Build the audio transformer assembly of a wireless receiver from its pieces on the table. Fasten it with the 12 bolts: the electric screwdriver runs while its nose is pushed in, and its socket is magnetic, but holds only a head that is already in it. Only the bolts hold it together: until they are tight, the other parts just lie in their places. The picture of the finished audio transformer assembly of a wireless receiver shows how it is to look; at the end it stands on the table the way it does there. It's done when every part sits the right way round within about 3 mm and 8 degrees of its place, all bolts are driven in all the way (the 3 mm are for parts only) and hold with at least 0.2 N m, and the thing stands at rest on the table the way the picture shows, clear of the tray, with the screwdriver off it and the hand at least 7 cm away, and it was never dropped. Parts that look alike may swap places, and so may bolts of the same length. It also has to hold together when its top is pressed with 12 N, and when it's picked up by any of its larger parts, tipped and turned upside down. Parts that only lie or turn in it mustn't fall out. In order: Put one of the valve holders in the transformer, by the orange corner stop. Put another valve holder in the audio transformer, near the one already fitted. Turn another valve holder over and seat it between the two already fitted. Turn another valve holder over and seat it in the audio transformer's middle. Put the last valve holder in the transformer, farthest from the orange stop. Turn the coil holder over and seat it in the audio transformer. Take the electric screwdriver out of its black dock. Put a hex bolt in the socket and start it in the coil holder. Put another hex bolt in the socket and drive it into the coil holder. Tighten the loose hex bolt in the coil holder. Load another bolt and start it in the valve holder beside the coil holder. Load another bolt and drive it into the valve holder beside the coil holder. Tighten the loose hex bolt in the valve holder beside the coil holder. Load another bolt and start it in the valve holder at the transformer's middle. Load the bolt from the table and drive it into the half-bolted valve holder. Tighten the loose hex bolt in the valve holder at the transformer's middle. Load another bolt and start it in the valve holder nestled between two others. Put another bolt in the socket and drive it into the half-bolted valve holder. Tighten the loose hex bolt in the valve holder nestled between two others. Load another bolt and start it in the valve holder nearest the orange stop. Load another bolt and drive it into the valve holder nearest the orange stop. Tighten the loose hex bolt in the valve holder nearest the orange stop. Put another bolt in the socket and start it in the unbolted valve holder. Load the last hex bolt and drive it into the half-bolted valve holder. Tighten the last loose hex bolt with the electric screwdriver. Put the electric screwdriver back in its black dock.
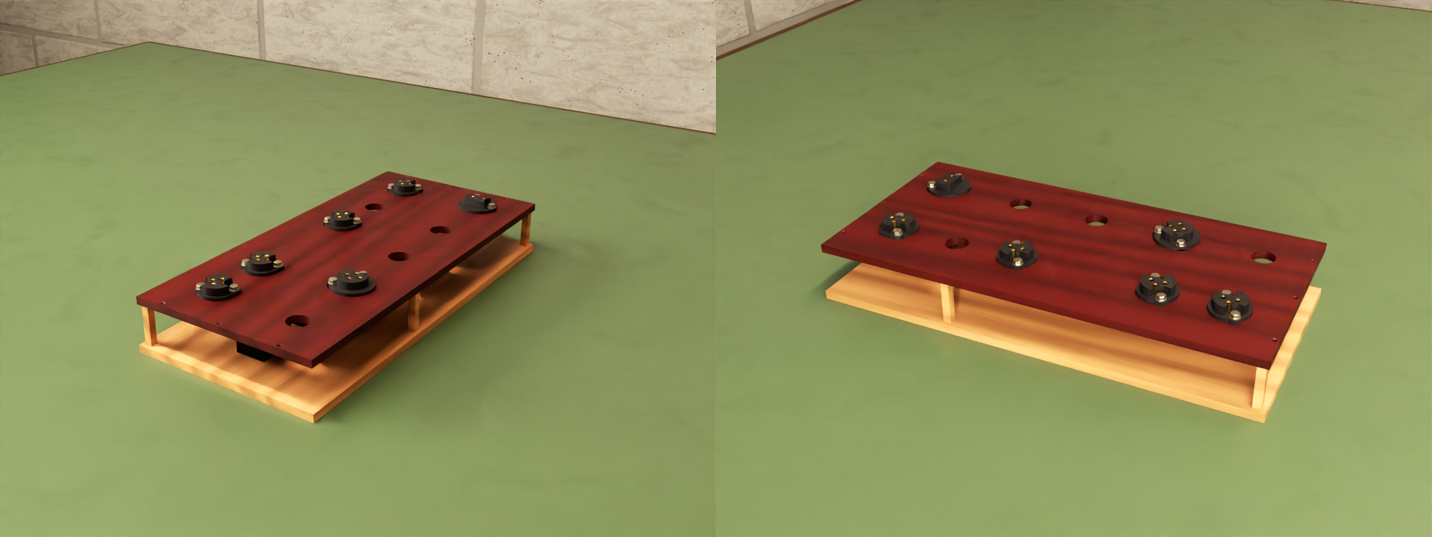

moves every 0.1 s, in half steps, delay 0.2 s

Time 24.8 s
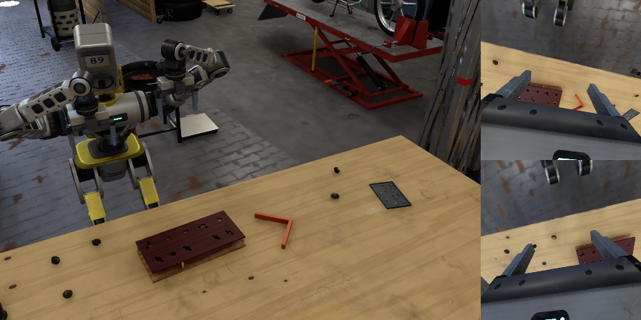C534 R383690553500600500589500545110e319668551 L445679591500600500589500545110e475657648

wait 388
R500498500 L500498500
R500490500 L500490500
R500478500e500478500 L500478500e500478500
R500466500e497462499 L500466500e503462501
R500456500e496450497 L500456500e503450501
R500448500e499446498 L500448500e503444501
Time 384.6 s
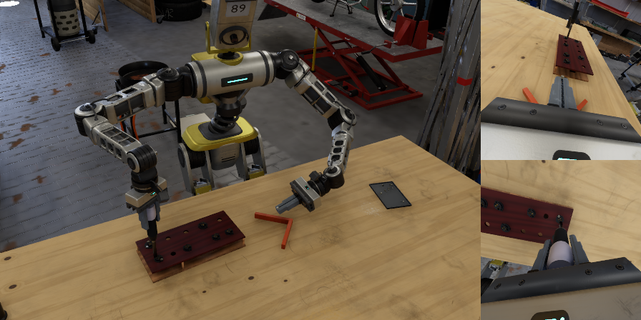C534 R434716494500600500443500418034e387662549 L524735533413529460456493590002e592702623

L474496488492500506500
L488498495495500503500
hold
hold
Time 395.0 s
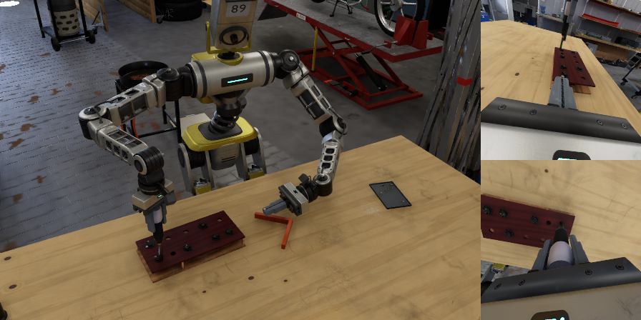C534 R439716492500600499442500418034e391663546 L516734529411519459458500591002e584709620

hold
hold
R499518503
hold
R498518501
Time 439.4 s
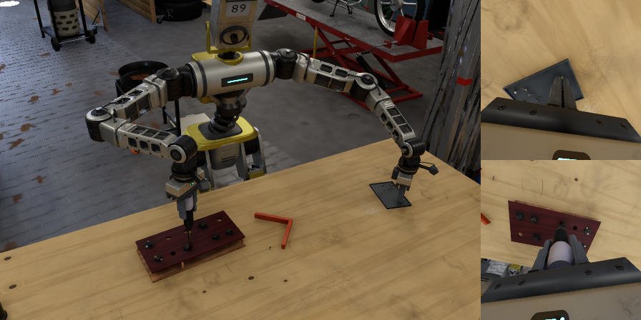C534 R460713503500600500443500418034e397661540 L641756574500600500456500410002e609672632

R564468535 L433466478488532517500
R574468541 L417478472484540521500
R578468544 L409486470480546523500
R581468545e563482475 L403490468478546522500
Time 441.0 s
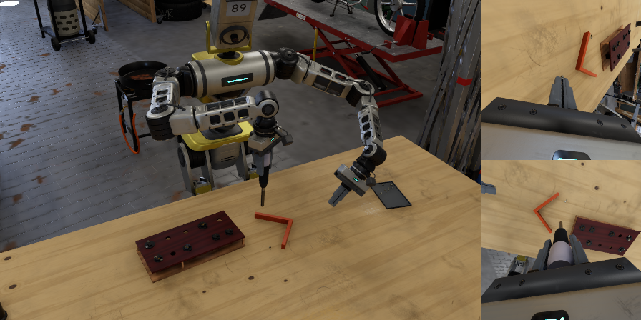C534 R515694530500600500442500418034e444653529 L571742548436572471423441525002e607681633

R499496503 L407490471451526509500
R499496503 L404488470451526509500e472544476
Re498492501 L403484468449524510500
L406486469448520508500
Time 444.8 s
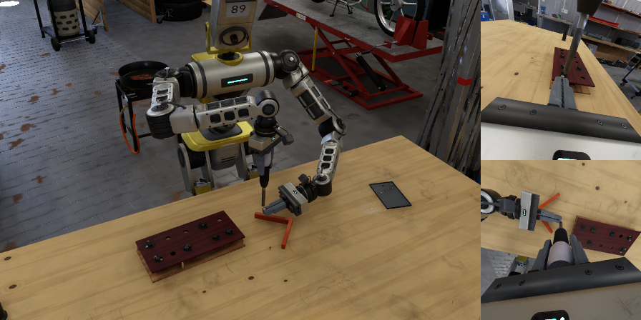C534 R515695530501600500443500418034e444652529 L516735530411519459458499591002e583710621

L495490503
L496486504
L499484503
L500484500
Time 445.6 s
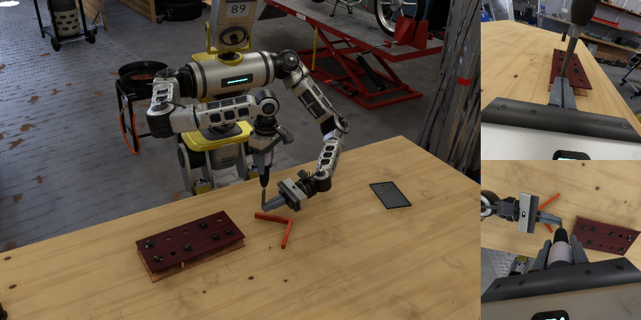C534 R515694530501600500442500418034e444652529 L515731530411520459458499591002e585709621

hold
L500496500
L500502500
L498506501
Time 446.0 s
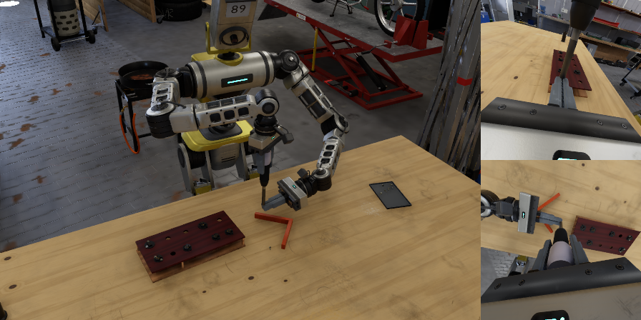C534 R515694530501600500442500418034e444652529 L515730530411520459458499591001e586708621

hold
hold
hold
hold
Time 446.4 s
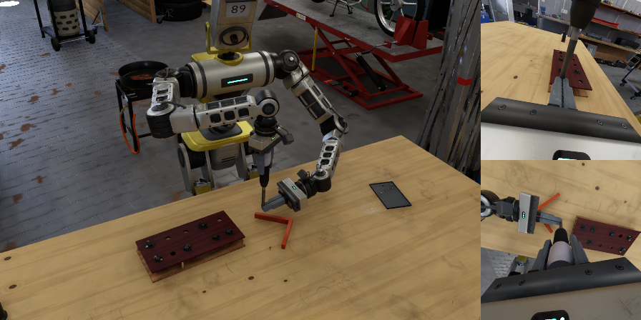C534 R515694530500600500443500418034e444652529 L515731530411519458458499591001e585709621

hold
hold
hold
hold
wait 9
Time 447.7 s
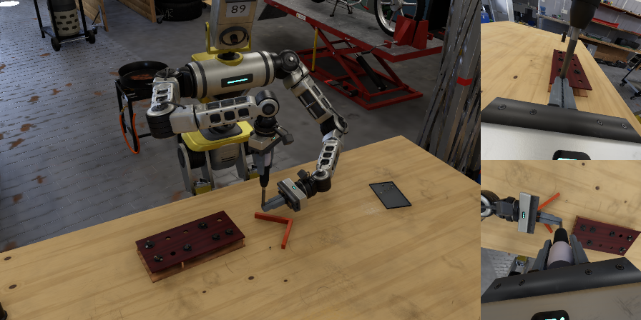C534 R515694530500600500442500418034e444652529 L515731530411519458458499591001e585709621

hold
hold
hold
L500500500500500500516
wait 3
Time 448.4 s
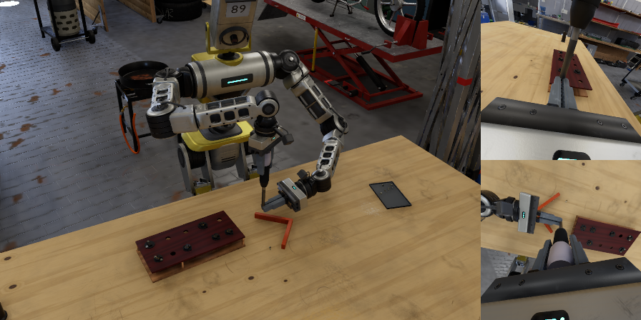C534 R515694530501600500443500418034e444652529 L515731530411519458458499591016e585709621

hold
L501500502
L506500504
L520500508499500498500
R500496500 L531500513498502496500
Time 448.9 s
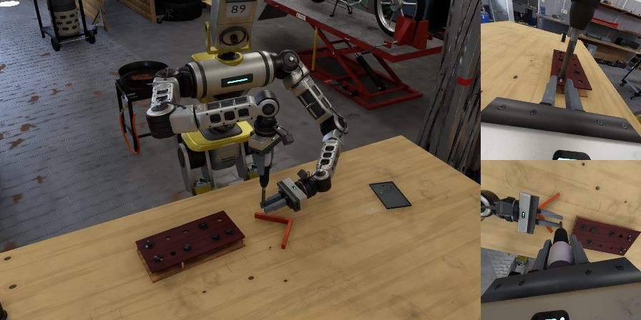C534 R515695530501600500443500418034e444652529 L515731530411519458458499591017e585709621

R494498496 L536502513496502491500
R483500493 L531504509489504483491
R468504485 L522508500484508472500
R453506477 L513512494481510462500
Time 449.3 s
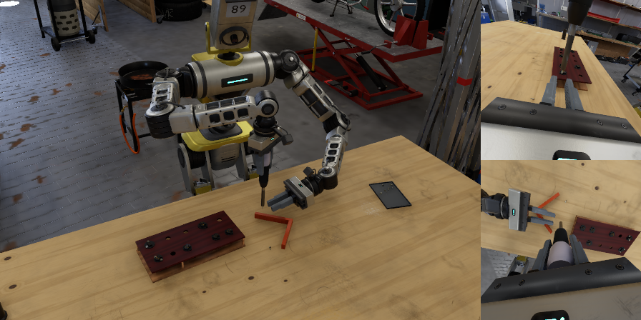C534 R514695530501600500442500418034e443652529 L521731533412523459459504591017e588707624

R435510468 L504514487478514457500
R423512463 L498514483477518454500
R414512458 L495516480477520454500
R410510460 L495516480477522454500
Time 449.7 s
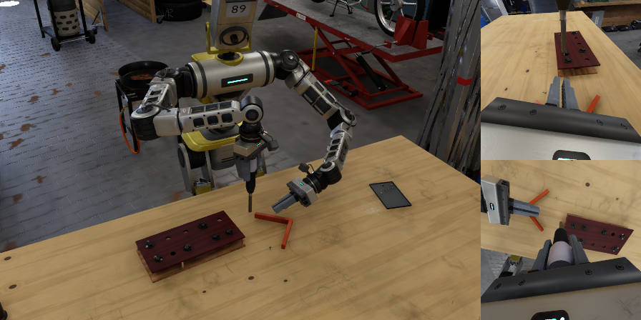C534 R502697524501600500443500418034e433654529 L524734531417541462472528592006e591702621

R410508460 L495518480479526454500e495462454
R410506460 L497516481481528454500
R410508458 L497516481482530455500
R410512460 L497516481483532457500
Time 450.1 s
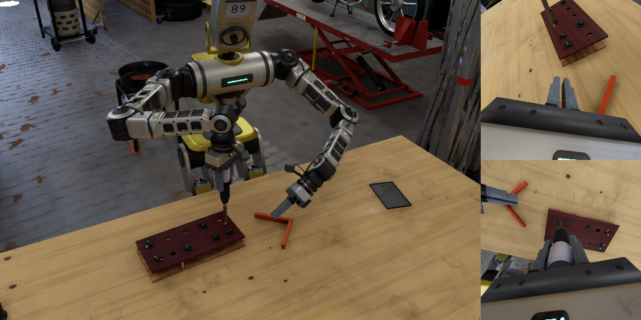C534 R483699515501600500443500418034e416656532 L523738527429562468502548588006e591695612

R421518463 L497514481486534458500
R436524470 L497512481487534457500
R453526477 L497512481490536458500
R469526482 L498514483493538459500
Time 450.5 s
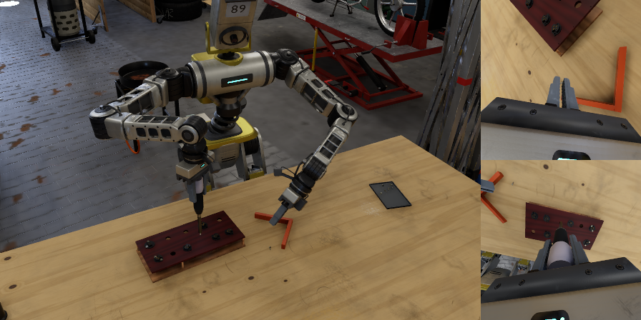C534 R465703507501600500443500418034e402658538 L522741522445580475539551576006e586688601

R481524489 L498514483495540462500
R493522495 L497512481497542463500
R499516498 L497510481499544462500
R501510502 L498510483502544463500
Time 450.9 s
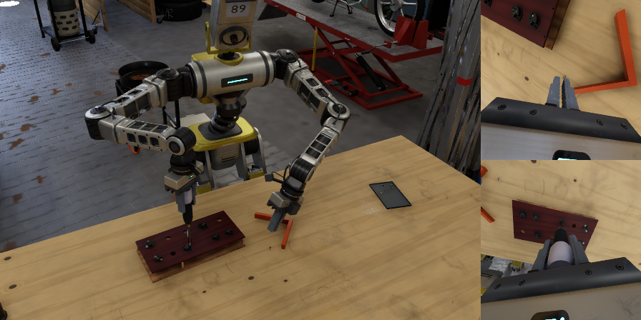C534 R459708503501600500443500418034e397660541 L522744519462591482569540560006e577682591

R501504502 L499512485504542467500
R501502502 L498514483504542469500
L499520485506536472500
R500498500 L501528488507530479500
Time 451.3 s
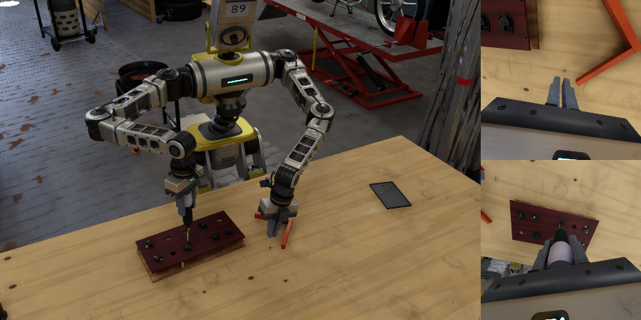C534 R459711503501600500443500418034e397661541 L521746515486599494594515529006e563677582

L501534493504520487500
L502536495503510492500
L501532497501504497500
L499522498
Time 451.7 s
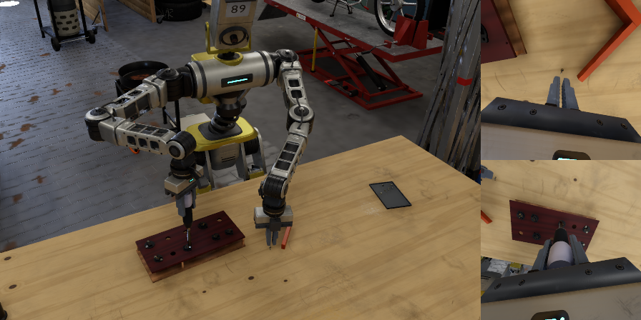C534 R459711503501600500442500418034e397661541 L521753512499600500599501510006e546678578

L500512500
L500504500499500498500
hold
hold
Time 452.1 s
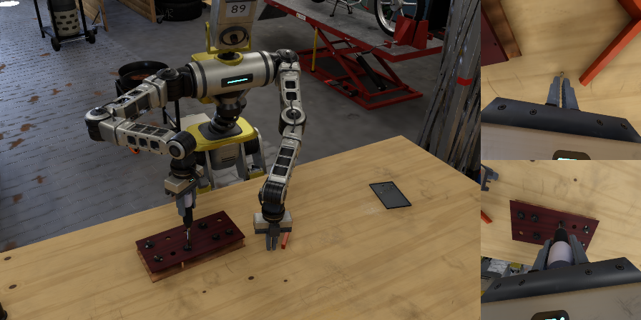C534 R459711503501600500443500418034e397661541 L521757512500600500600500509006e540681579

hold
hold
hold
hold
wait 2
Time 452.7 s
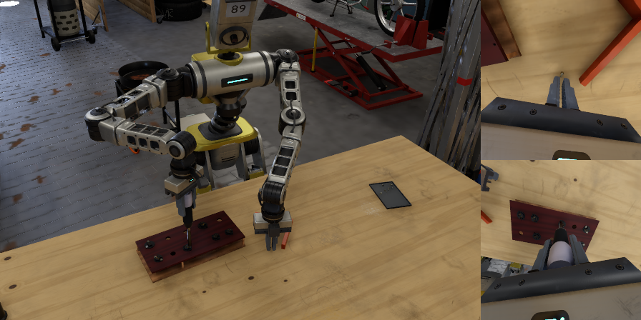C534 R459711503501600500443500418034e397661541 L521757512500600500600500509006e540681579

hold
hold
hold
hold
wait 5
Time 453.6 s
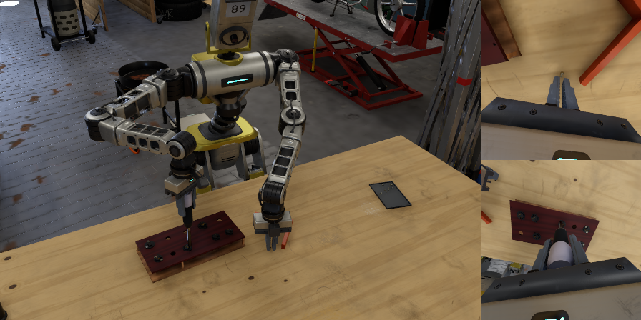C534 R459711503501600500442500418034e397661541 L521757512500600500600500509006e540681579

hold
hold
hold
hold
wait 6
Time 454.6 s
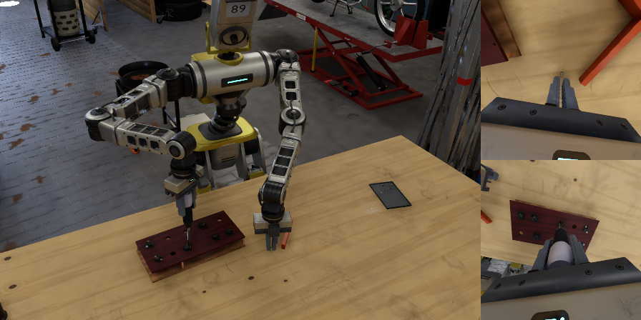C534 R459711503501600500442500418034e397661541 L521757512500600500600500509006e540681579

hold
hold
hold
hold
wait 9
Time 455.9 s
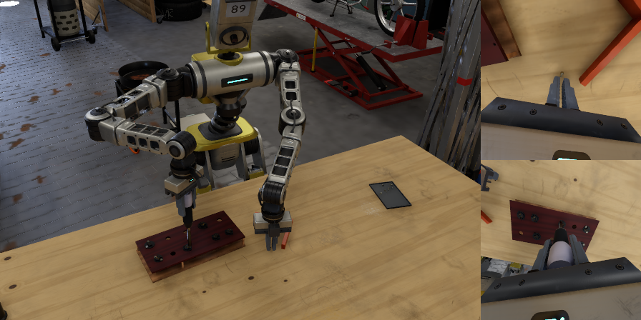C534 R459711503501600500442500418034e397661541 L521757512500600500600500509006e540681579

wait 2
R502500499 L501502502500502500500
R502502499 L499504503
L499506503
R500502500 L498508501
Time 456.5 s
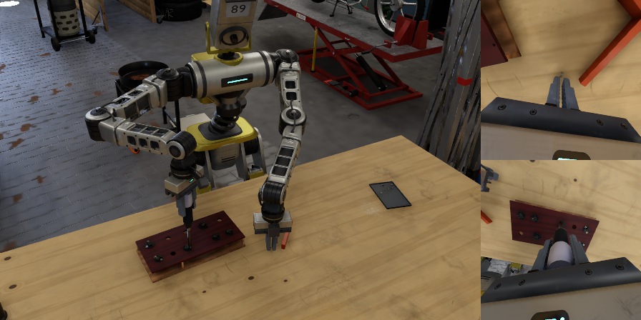C534 R459711503501600500442500418034e397661541 L521757512500600500600500508006e540681579

R500504500 L500510500
R500508500 L498510501
R500510500e500496500
R498510501
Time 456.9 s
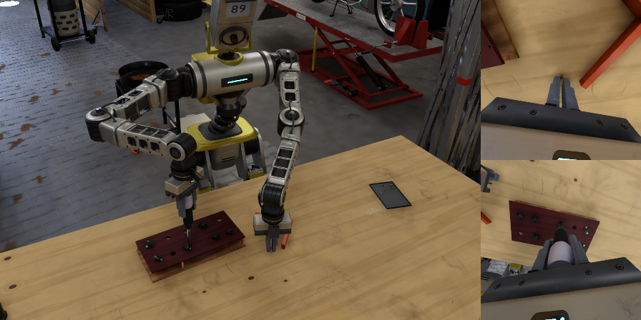C534 R459713503501600500442500418034e397661541 L521759513500600500600500508006e539682579

R498506501
R498508501
R500498500
hold
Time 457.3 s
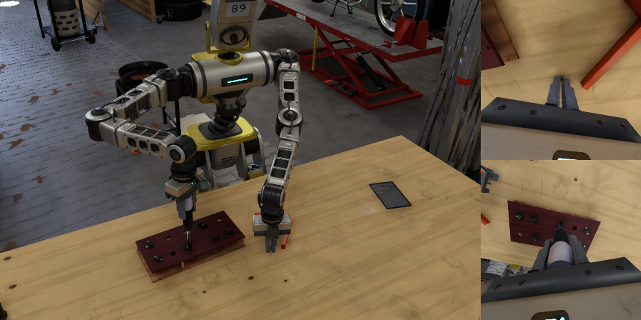C534 R459714503501600500442500418034e397661541 L521759513500600500600500508006e537682579

hold
hold
hold
hold
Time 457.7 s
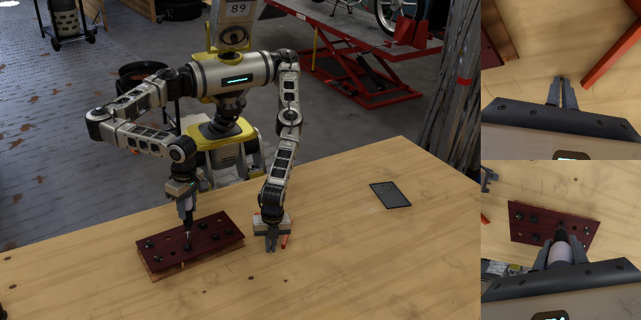C534 R459714503501600500443500418034e397661541 L521759513500600500600500508006e537682579

hold
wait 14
R501498502
hold
L500502500
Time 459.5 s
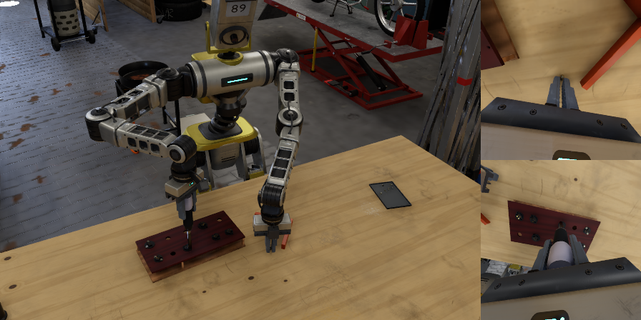C534 R459714503501600500442500418034e397661541 L521759513500600500600500508006e537682579

L501504502
hold
L500502500
L500504500
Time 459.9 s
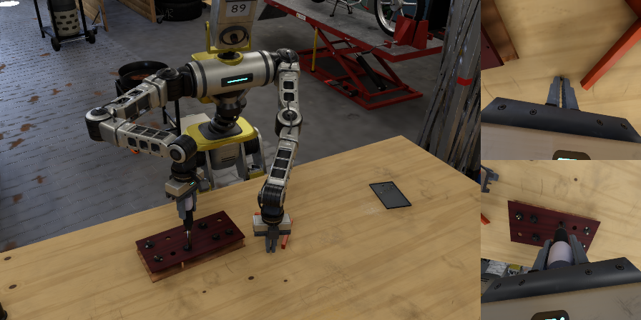C534 R459714503500600500443500418034e397661541 L521760513500600500600500508006e537682579

L500500500
hold
hold
hold
